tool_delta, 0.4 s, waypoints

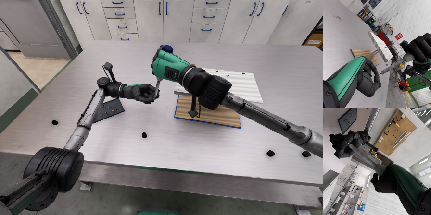R 1 234 424, -5 5 100, -99 -10 -4, 0, tips 35 64 102, 20 38 67, 5 36 67, -9 33 63, -22 31 60. L -32 373 362, 65 3 -76, -75 -13 -65, 0, tips 17 -41 105, 19 -54 107, 6 -45 63, -10 -43 56, -22 -41 51. Base. Head 6 39. Camera 490, -1 75 66, 100 2 0

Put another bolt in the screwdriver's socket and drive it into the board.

R500499500500501500500t499501499i501507490m500508493r499510491l499510488 L500500500t500501500i500499500m500501501r500500500l500500501 B500500500 E500500
